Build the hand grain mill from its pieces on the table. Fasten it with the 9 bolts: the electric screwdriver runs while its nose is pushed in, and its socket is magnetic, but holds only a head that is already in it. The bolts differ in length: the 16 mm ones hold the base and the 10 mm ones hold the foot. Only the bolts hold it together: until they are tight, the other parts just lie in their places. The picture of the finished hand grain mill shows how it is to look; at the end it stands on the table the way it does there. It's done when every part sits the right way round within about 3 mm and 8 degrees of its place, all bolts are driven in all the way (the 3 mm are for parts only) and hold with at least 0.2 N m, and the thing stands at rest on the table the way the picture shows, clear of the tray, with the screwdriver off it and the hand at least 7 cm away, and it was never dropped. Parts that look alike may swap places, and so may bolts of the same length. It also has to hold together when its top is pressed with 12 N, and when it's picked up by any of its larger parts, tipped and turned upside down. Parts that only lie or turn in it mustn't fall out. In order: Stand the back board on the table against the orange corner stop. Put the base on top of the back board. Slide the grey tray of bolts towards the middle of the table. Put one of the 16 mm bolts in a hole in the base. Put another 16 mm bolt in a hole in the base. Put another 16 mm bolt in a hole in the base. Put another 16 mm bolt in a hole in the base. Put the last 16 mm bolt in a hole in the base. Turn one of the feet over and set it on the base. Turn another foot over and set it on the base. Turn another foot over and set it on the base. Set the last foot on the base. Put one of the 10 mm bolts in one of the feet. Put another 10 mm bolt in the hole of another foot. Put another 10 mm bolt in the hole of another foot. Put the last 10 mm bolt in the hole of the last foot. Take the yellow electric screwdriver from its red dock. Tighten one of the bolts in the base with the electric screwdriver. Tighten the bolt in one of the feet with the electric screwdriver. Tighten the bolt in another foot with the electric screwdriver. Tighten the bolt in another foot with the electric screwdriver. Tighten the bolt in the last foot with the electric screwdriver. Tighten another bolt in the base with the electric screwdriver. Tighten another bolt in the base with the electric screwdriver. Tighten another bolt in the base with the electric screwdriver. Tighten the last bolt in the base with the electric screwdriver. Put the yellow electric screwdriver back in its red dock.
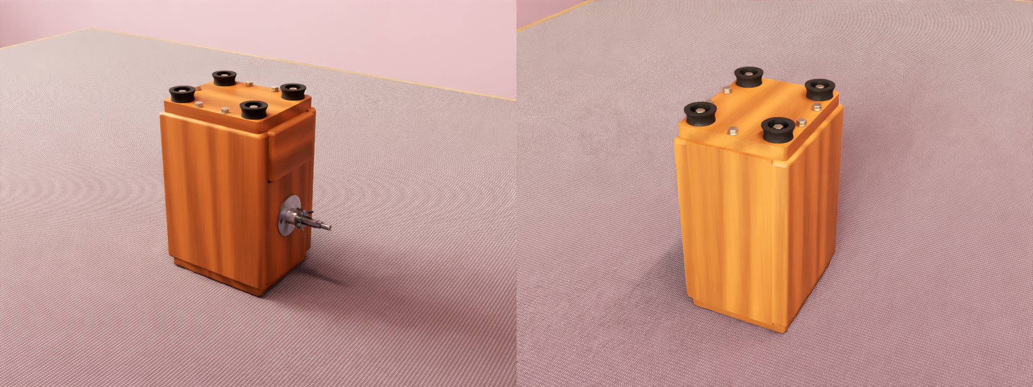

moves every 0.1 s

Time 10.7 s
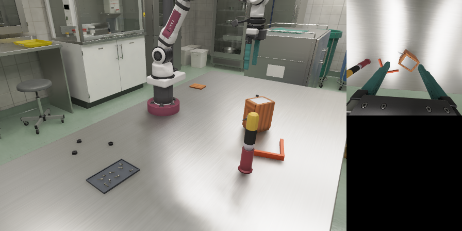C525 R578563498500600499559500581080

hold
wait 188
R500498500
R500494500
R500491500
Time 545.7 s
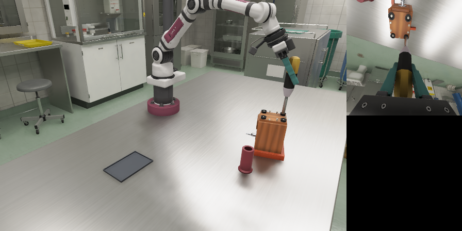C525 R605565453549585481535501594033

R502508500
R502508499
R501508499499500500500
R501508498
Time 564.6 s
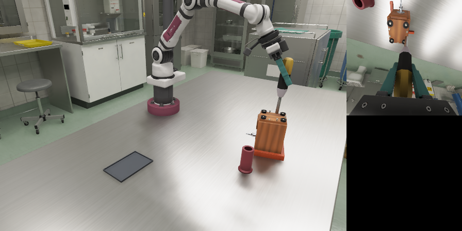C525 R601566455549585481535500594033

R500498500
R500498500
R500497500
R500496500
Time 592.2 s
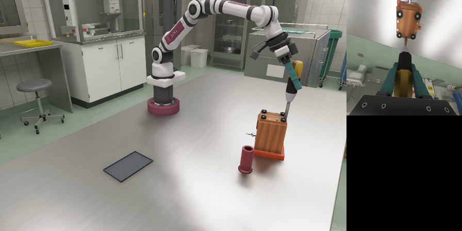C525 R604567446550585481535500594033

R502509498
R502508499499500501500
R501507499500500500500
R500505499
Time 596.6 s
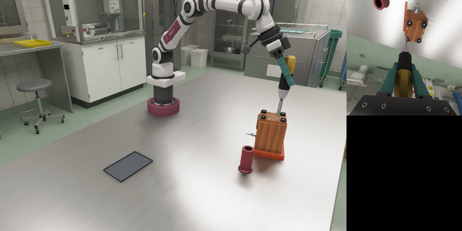C525 R595562440549585481535500594033

R500504500
R500503500
R500503500
R500503500
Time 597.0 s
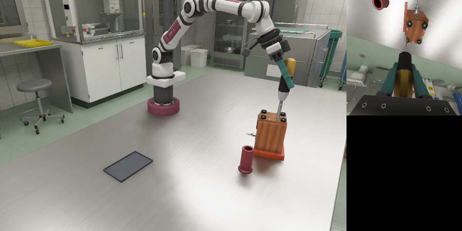C525 R595563440549585481535500594033

R500505500
R500506500
hold
hold
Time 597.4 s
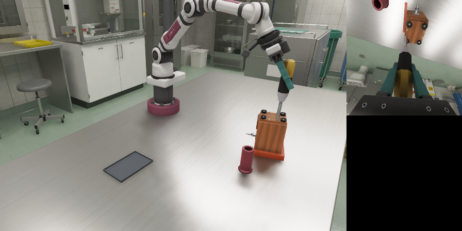C525 R595564440549585482535500594033

R500501500
R500499500
R500499500
hold
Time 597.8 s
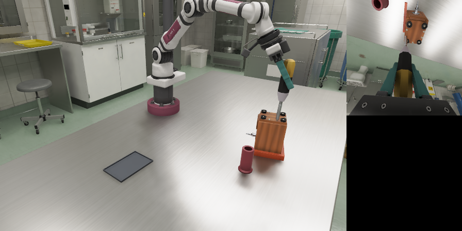C525 R595564440549585482535500594033

R500499500
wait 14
R500501499
R500503499
R500505499
R501507499
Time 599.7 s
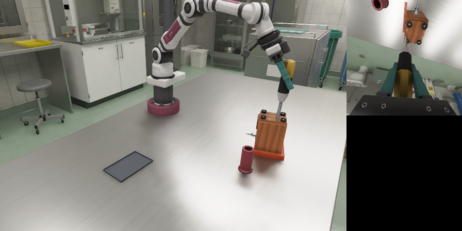C525 R595565440549585482535500594033

R501509499
R502509500
hold
R501509499
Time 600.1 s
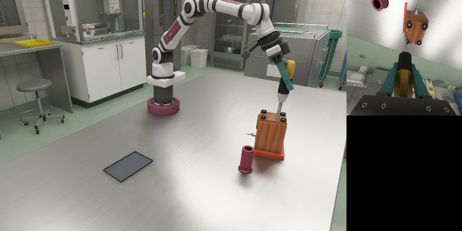C525 R595565440549585482535500594033

hold
hold
hold
R502509499
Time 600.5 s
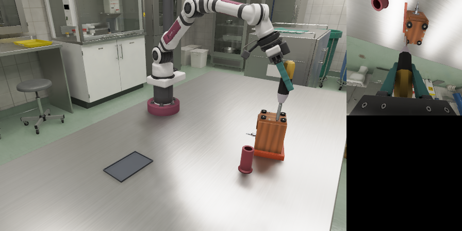C525 R595565440549585482535500594033

hold
R501509499
hold
R501509499
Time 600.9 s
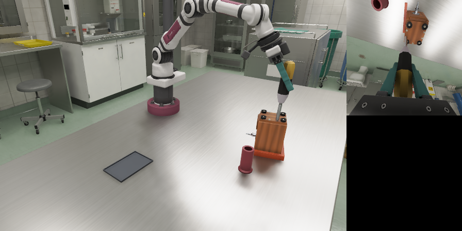C525 R595566440549585482535500594033

R502510499
hold
hold
hold
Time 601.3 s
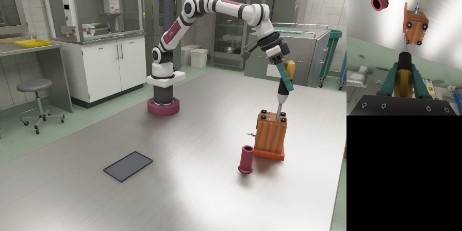C525 R595566440549585482535500594033

R502509500
hold
R502509500
R502510499
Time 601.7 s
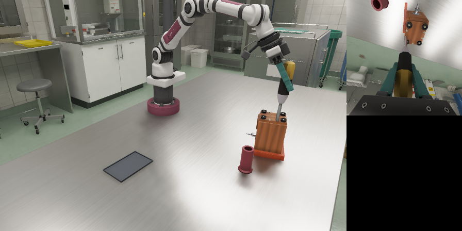C525 R595566440549585481535500594033

hold
R501509499
hold
R501509500
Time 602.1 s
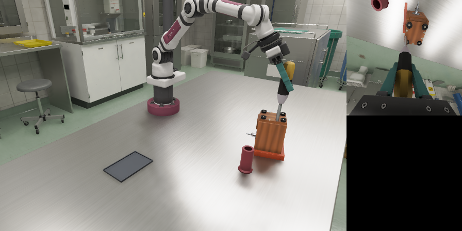C525 R595566440549585482535500594033

hold
hold
R501510500
hold
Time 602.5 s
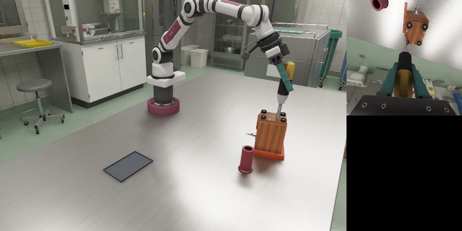C525 R595566440549585481535500594033

hold
R502510499
hold
hold
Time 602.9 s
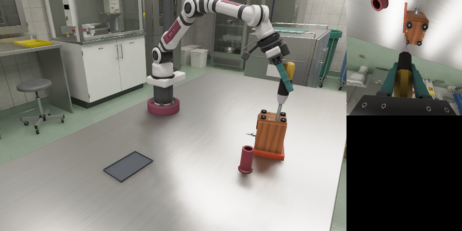C525 R595566440549585482535500594033

hold
hold
hold
hold
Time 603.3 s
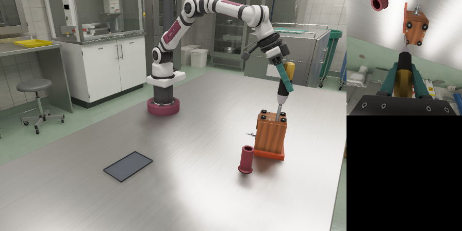C525 R595567440549585482535500594033

hold
hold
hold
hold
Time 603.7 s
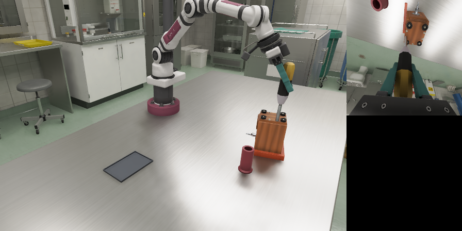C525 R595567440549585482534500594033

hold
hold
hold
hold
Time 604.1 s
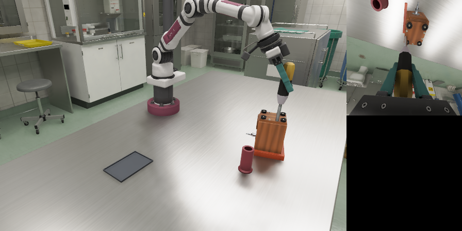C525 R595567440549585482535500594033

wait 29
R501508500
R501506499
R500504499
R499501499
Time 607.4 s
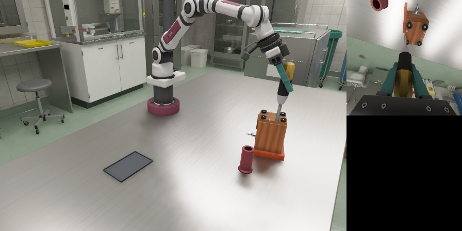C525 R595566440549585482535500594033

R499498499
R500498499
R500498500
R500497500
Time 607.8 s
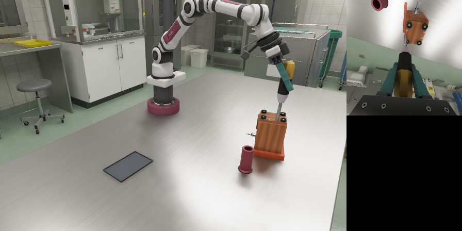C525 R595566440550585482535500594033

R500496500
R500493499
R499491499
R499491501
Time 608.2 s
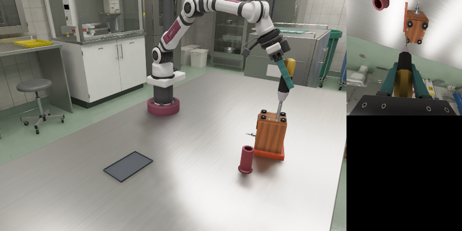C525 R595563440549585481535500594033

R500490501
R500488500
R497489497
R490496492
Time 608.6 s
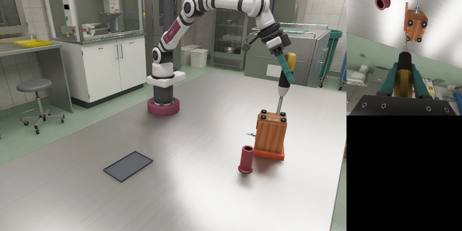C525 R594559439549585482535500594033

R482505488500499500500
R472512482500498500500
R464517477500497500500
R461520476500497500500
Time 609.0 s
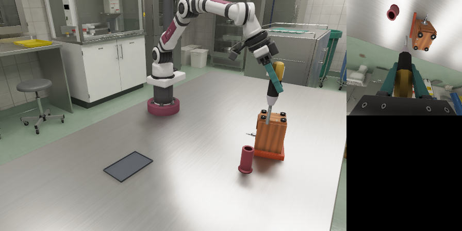C525 R581565431551585483531500595033

R461521477499498500500
R465521479499498500500
R472520482
R482520488
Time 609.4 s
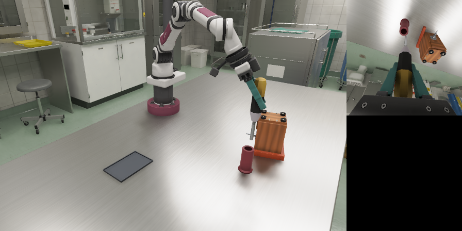C525 R567575422551584484529501596033

R490521494
R496522498
R499523500
R499523500500499500500
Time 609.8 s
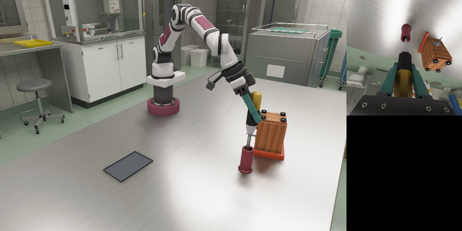C525 R566585421551584484529501596033

R499523500
R499522501
R499519501
R499513501
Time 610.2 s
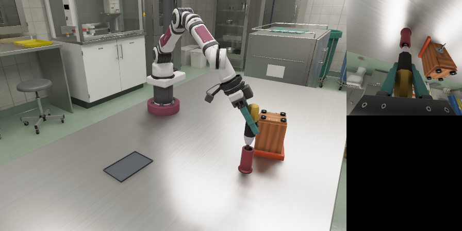C525 R565595421552584484528501596033

R500507500
R500503500
hold
hold
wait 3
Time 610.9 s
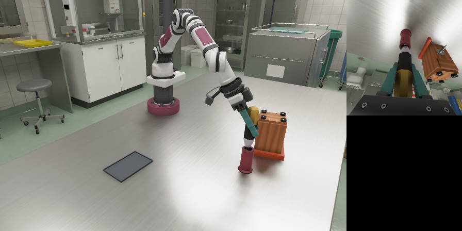C525 R565596421551584484528501596033

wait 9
R500501499
R501502499
R501502498
R501503498
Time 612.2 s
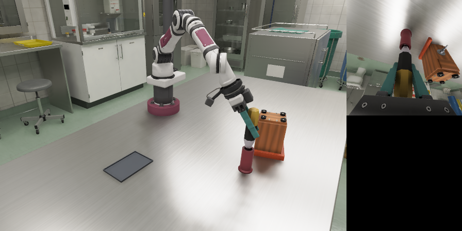C525 R566597421551584484528501596033

R500504499
R500504500
R500504500
R500504500
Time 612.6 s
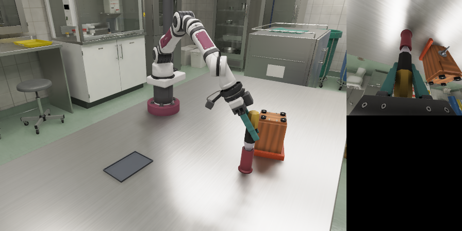C525 R566599421551584484528501596033

R500504501
R500503501
R500501500
hold
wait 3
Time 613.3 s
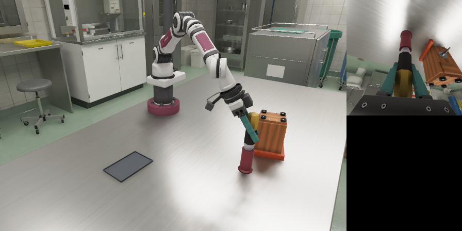C525 R566601421551584484528501596033

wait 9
R500502500500500500525
hold
hold
hold
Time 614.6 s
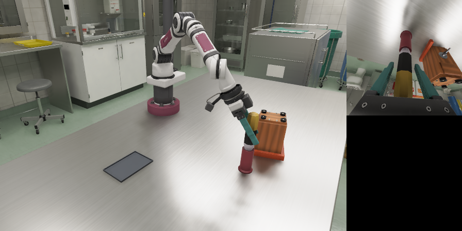C525 R566601421551584484528501596058

hold
hold
R500498500
R500494500
R500488500
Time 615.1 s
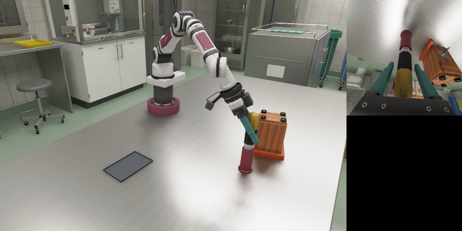C525 R566599421551584484528501596058

R500479499
R500472499
R500468499
R501466500
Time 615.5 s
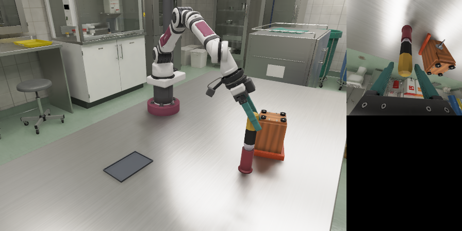C525 R566587420551584484528501596058

R501467501
R501470501
R501477500
R500485500
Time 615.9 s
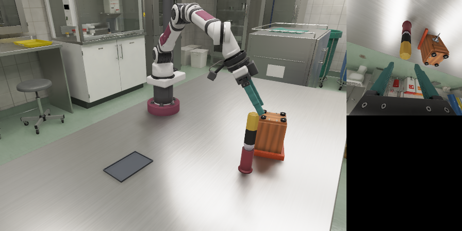C525 R566575421551584484528501596058

R500493500
hold
hold
hold
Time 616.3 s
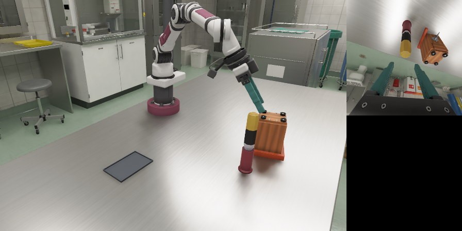C525 R566574421551584484528501596058

hold
hold
hold
hold
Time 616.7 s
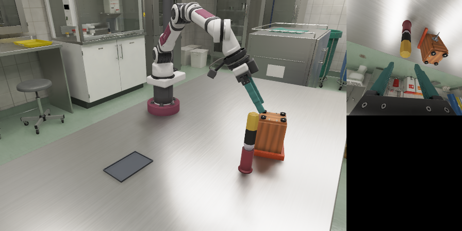C525 R566574421551584484528501596058

hold
hold
hold
hold
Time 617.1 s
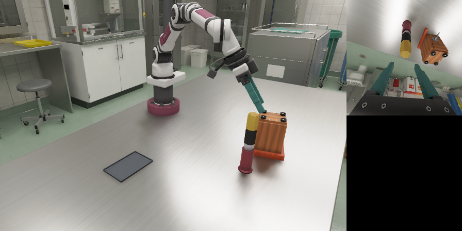C525 R566574421551584484528501596058

done
